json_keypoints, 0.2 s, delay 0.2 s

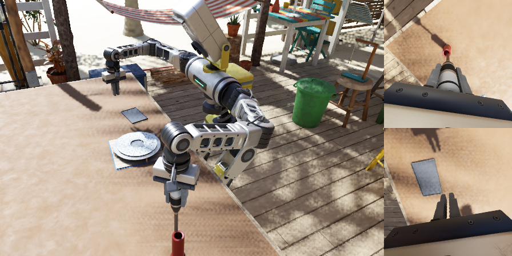R 389 -390 158, 0 0 -100, 98 20 0, 7. L 464 507 266, 0 0 -100, 71 -71 0, 33. Base. Camera 705 1007 873, -41 -73 -55, -88 47 4
{"right": {"points": [388.8, -390.4, 278.2, 375.8, -393.0, 158.2, 402.5, -387.5, 158.2]}, "left": {"points": [464.0, 506.8, 385.6, 482.7, 488.6, 265.5, 445.0, 526.1, 265.7]}, "base": [0.0, 0.0, 0.000]}

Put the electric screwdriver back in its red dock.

{"right": {"points": [388.7, -390.6, 278.2, 375.0, -393.3, 158.1, 403.0, -387.5, 158.2]}, "left": {"points": [461.3, 508.7, 374.1, 476.4, 494.1, 254.0, 445.8, 524.5, 254.2]}, "base": [-0.1, 0.0, 0.000]}
